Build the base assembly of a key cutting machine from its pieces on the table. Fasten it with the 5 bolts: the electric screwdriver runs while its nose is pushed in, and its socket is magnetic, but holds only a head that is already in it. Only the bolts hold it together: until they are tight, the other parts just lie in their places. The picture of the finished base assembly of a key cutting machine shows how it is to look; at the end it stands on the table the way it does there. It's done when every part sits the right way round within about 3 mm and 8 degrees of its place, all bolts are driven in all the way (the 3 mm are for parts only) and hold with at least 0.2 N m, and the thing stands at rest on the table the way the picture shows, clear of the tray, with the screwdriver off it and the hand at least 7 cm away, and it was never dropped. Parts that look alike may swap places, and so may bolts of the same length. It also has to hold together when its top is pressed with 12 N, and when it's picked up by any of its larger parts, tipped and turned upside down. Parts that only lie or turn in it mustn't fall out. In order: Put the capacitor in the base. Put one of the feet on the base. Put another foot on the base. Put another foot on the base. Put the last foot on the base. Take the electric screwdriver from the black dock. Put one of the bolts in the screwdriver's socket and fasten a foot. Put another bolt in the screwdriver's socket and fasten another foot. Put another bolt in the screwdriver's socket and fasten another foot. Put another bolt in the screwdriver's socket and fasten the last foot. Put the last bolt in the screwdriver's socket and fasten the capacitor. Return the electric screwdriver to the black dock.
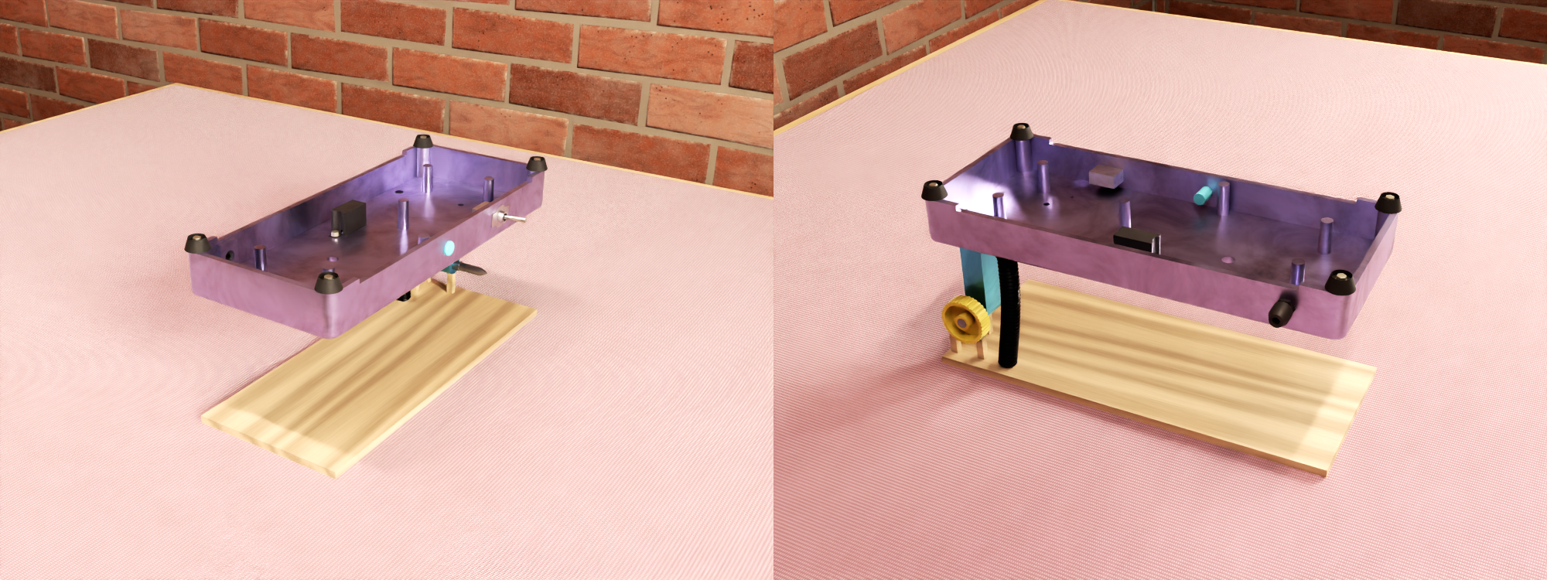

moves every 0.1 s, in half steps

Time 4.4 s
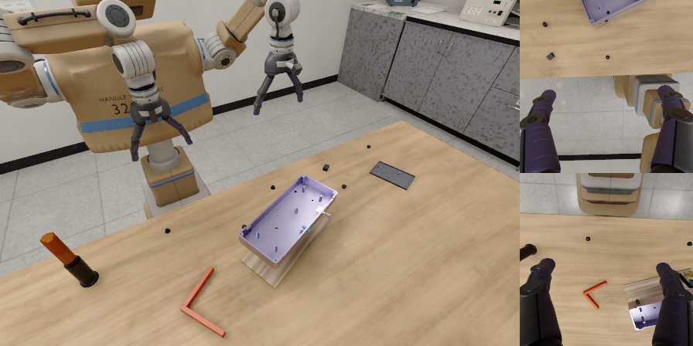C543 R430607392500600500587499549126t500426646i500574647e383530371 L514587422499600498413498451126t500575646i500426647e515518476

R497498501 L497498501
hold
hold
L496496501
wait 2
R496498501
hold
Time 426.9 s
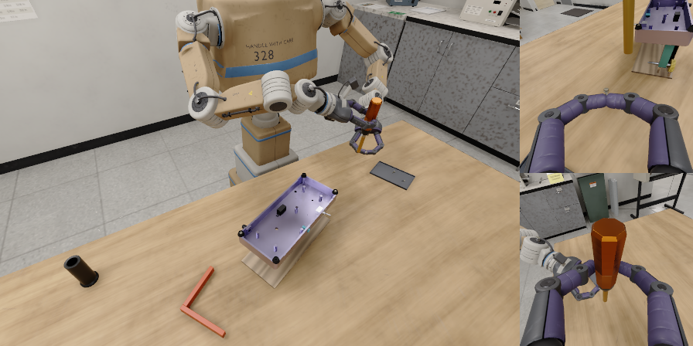C543 R580596416589539522517517403022t500481645i500520646e464584411 L591639428474539412405507531000t500506629i500494630e626597541

L489496496486492504500
L487496496487492502500
L487496494487492502500
L489496494487492502500
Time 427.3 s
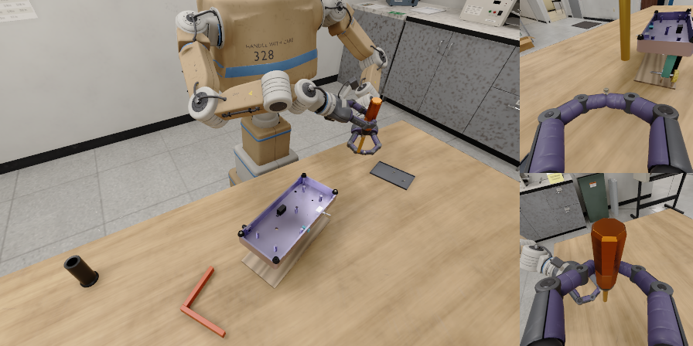C543 R580596416589539522517517403022t500481645i500520646e464584411 L589639427478530407403507525000t500506629i500494630e622602542

L489496496487492502500
L489496496485492501500
L489496496487492500500
L494496500494496500500
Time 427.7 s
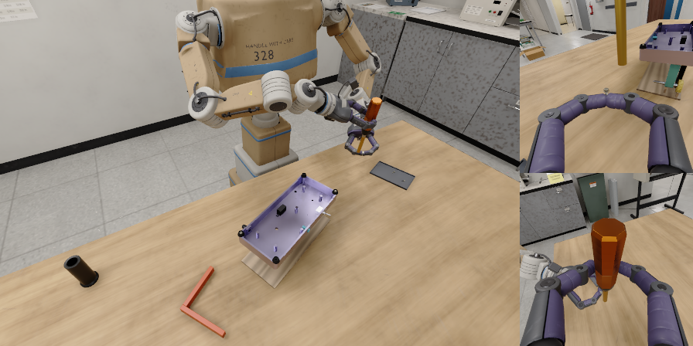C543 R580596416589539522517517403022t500481645i500520646e464584411 L588638425483521404402508519000t500506629i500494630e617607543

L497496501
hold
hold
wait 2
L494496498496498501500
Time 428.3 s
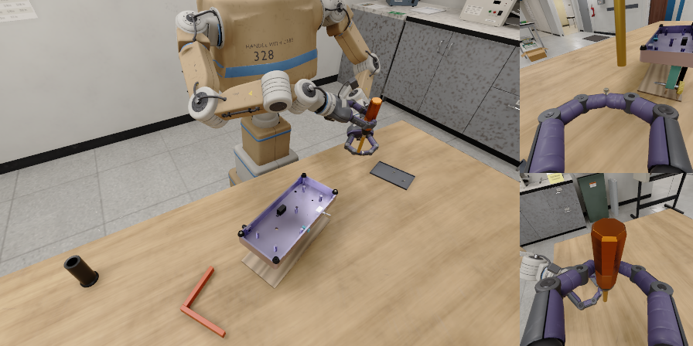C543 R580596416589539522517517403022t500481645i500520646e464584411 L588638425483520404402508518000t500506629i500494630e617607543

L490496497489494501500
R497496501 L487496496485492501500
L487496496483492501500
L487496494483492501500
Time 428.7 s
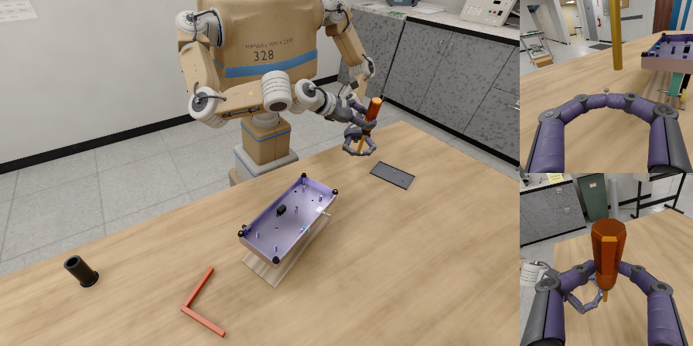C543 R580596416589539522517517403022t500481645i500520646e464584411 L586638424488511401401508513000t500506629i500494630e612611542

L489496494485492501500
L487496494485492501500
L487494494483490501500
L487496496483490501500
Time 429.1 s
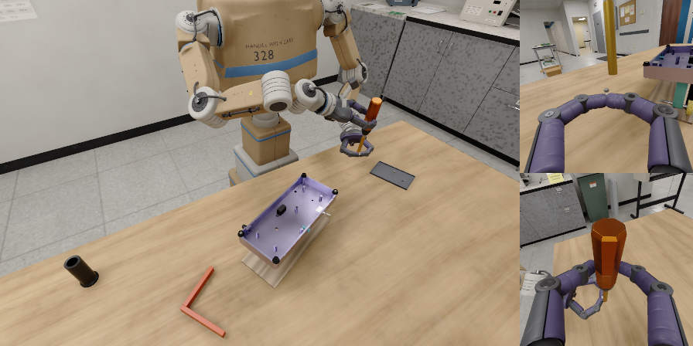C543 R580596416589539522517517403022t500481645i500520646e464584411 L584638423493500400401508507000t500506629i500495630e604616541

L487496496483492501500
L487496496485492501500
L487494494485492499500
L489494494487492500500
